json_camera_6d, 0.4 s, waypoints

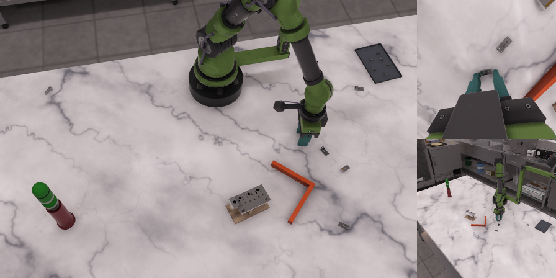R 276 -8 1259, 0 50 86, -2 86 -50, 30. Camera 1096, 0 -50 -86
{"arm": {"position": [0.276, -0.008, 1.259], "rotation": [1.000, 0.017, -0.011, -0.021, 0.865, -0.502], "gripper": 0.030}}

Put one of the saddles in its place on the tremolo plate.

{"arm": {"position": [0.276, -0.010, 1.257], "rotation": [1.000, 0.017, -0.012, -0.020, 0.865, -0.501], "gripper": 0.000}}
